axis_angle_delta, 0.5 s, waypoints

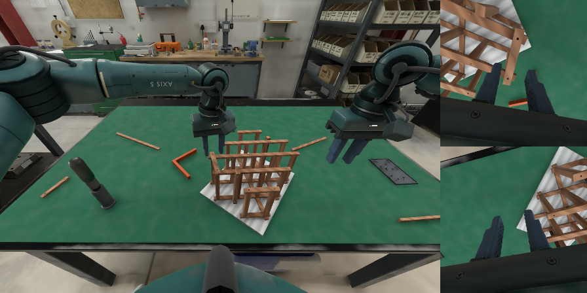R 399 -291 273, 0 0 -100, 0 100 0, 30. L 487 19 221, 1 0 -100, -24 97 0, 34. Base. Head 0 40. Camera 114 -1 545, 77 0 -64, 0 -100 0

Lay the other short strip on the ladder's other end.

right position: 0.1 0.1 0.0; rotation: -0.83 0.53 -0.16 0.1
left position: 0.1 0.0 0.0; rotation: 0.32 0.95 -0.06 0.4
base: 4.7 5.4 8.3
head: -0.1 0.0
